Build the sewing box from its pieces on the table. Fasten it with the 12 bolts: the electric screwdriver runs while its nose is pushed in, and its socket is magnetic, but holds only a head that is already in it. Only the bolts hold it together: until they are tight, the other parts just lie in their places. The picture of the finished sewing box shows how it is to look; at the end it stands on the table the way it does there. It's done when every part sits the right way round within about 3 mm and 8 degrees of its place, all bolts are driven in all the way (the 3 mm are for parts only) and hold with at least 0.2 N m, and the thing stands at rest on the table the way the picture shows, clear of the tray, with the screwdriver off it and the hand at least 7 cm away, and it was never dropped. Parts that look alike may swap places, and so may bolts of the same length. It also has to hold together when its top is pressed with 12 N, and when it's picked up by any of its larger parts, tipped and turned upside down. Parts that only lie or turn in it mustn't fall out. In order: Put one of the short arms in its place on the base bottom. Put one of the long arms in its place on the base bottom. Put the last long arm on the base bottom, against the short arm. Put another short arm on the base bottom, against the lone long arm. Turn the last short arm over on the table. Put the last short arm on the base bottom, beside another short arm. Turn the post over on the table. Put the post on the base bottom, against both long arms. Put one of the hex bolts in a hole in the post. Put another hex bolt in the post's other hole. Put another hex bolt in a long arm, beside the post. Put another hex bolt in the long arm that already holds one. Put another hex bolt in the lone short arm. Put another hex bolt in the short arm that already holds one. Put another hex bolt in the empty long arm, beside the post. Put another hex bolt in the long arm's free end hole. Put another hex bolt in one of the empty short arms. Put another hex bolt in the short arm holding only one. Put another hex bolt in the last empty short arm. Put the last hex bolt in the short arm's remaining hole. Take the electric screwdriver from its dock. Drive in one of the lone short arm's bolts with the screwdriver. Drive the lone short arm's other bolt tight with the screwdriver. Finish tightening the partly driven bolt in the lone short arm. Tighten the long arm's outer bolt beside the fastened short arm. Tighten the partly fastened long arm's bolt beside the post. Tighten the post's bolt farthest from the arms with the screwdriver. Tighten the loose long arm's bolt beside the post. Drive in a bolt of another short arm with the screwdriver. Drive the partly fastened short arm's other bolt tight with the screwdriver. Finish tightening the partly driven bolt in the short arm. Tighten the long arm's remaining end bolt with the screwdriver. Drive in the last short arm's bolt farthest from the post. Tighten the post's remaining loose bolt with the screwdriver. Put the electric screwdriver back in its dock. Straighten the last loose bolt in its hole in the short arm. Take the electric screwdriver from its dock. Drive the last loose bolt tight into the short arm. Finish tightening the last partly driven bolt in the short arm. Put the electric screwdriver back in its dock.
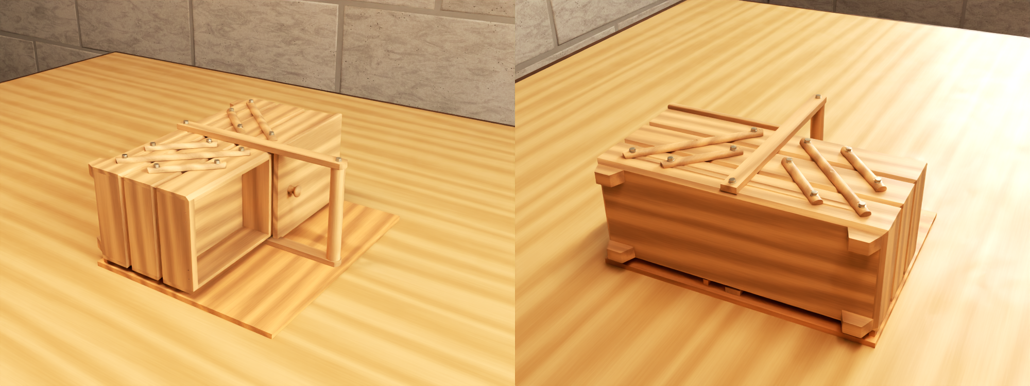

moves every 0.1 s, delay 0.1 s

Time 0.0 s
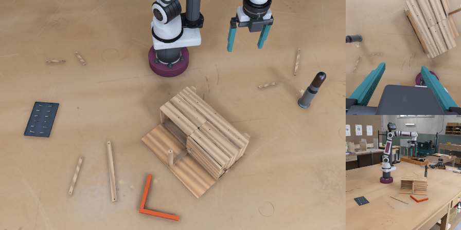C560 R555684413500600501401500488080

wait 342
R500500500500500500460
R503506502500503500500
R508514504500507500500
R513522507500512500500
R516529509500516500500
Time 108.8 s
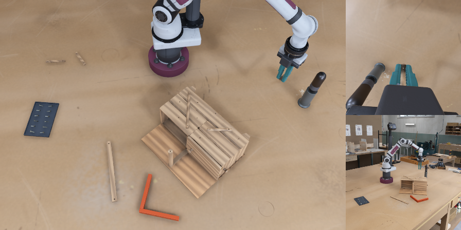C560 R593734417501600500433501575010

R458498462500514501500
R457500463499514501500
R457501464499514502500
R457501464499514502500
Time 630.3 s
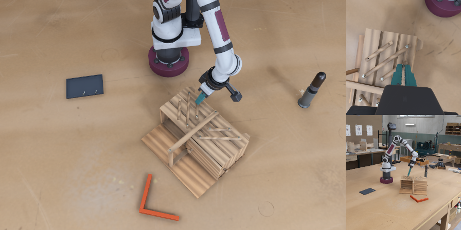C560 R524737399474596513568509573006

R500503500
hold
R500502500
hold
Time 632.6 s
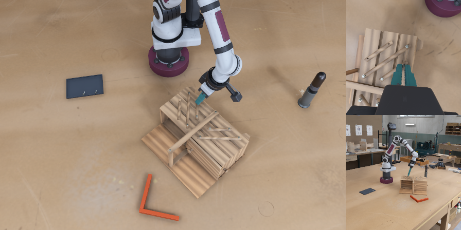C560 R524737399474596513568509573006

R500501500
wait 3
R500501501
hold
hold
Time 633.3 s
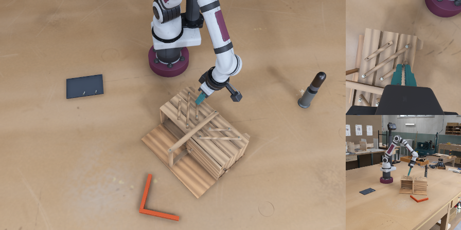C560 R524737399474596513568509573006

hold
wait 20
R499501501
R499501500
hold
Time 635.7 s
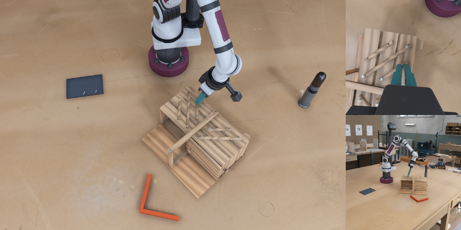C560 R523737399474596513568509573006

hold
hold
hold
R500501500
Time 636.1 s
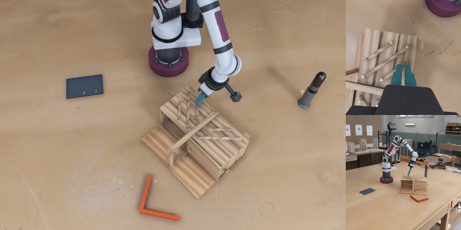C560 R523737399474596513568508573006

hold
R500501500
R500501500
hold
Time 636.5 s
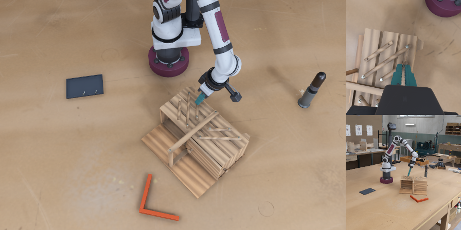C560 R523738399474596513568508573006

hold
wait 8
R500501500
R500502500
R500502500
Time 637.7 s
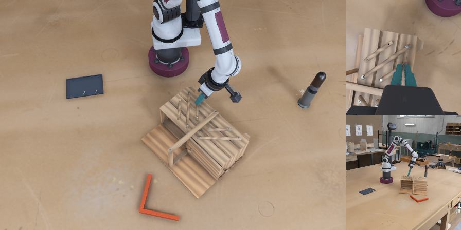C560 R523738399474596513568508573006

R500502500
hold
R500501500
R500501500
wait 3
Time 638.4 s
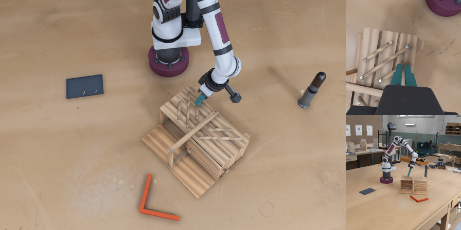C560 R523739399474596513568509573006

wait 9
R500501500500500500514
R500501500500500500506
R501500500
hold
R500500500
hold
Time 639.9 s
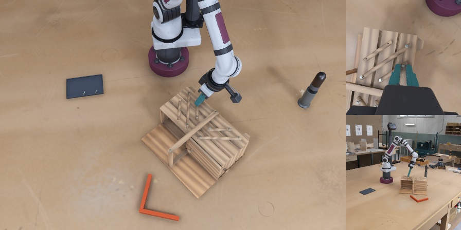C560 R524739399474596513568509573012

hold
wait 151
R500495500
R499489500500499500500
R493485499501496500500
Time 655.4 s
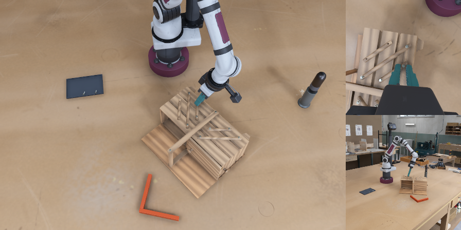C560 R523738399474596513568509573012

R485485498501492499500
R477491496501487499500
R470497495502484499500
R466500495502482499500
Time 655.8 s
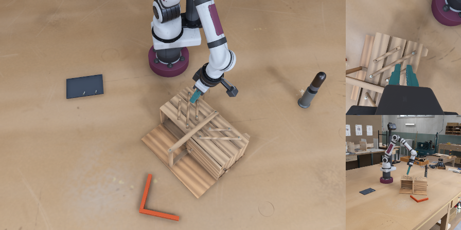C560 R518732398474596511559507580012

R465500496502481498500
R465500498502481499500
R466500499502482499500
R466500501502482499500
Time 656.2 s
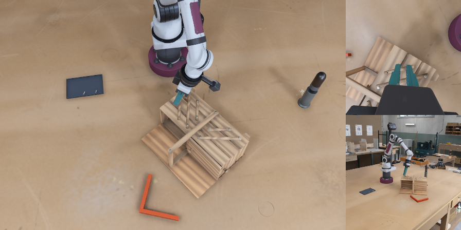C560 R501732397476597506532502595012

R466500503502481499500
R466500505502481499500
R465500507502482499500
R466500508502482499500
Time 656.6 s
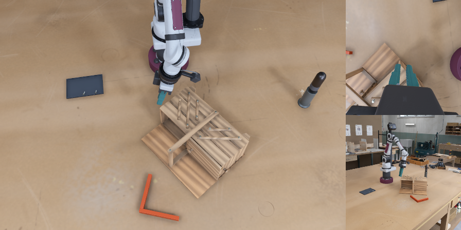C560 R486732398478598502505499600012

R467500508502481499500
R467500509502481499500
R467500511502482499500
R467500511502482500500
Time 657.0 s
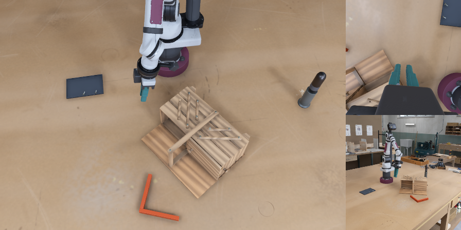C560 R474732401481598499480497598012

R467500511502481500500
R468500511503482499500
R468500511503482499500
R469502512502482499500
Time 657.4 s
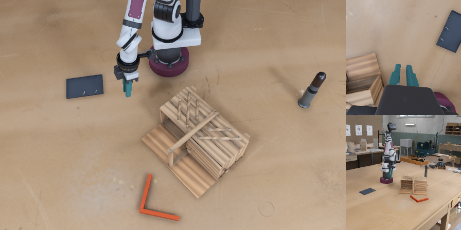C560 R458732406486599497451496587012

R470505513502482499500
R472509514503482499500
R474512514503482500500
R476515515502481500500
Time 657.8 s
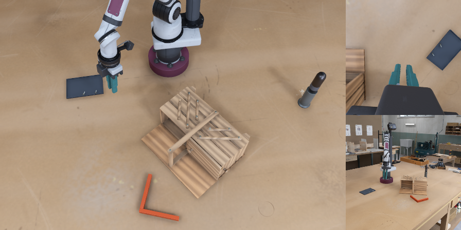C560 R447735411490599496432496573012

R478518515502481499500
R480521516503482498500
R481523516503482499500
R481524516502482499500
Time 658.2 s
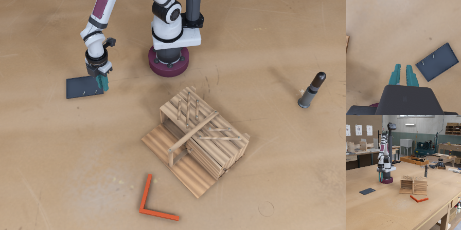C560 R436743418495600496412497548012

R482524516502482499500
R482525517503481499500
R482526517503481499500
R483526516502483499500
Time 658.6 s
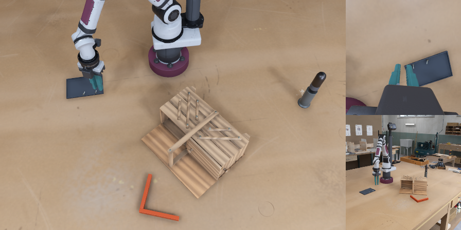C560 R429754425498600498402499522012

R485526513502486499500
R490525509502490500500
R496522504501495500500
R499514501
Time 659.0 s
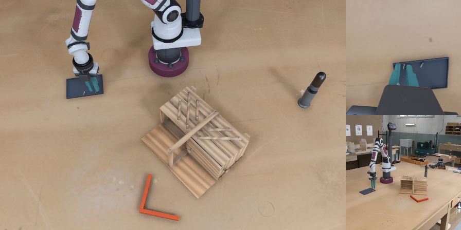C560 R424764430501600500400501504012

hold
hold
hold
hold
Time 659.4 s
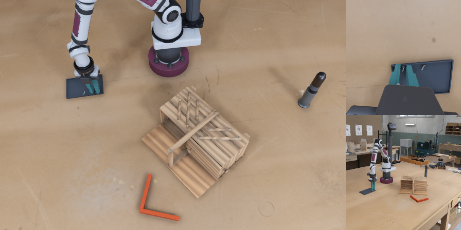C560 R423767430500600500400500503012

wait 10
R500502501
R499504501
R499505501500500501500
R500505501
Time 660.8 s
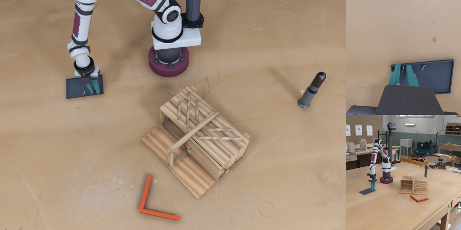C560 R423769430500600500400500503012

R500504500
hold
R500501500500500500496
hold
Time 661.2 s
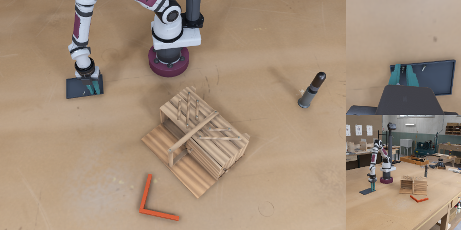C560 R423770431500600500400500503012

hold
R500501500500500500497
hold
hold
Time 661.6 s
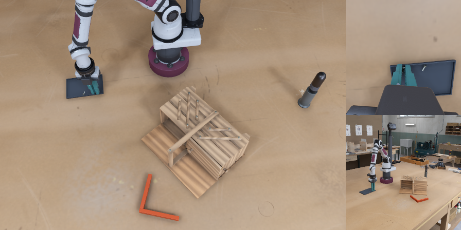C560 R423770431500600500400500503006

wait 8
R499501504
R499500508
R499500509
R499501507
R499501505
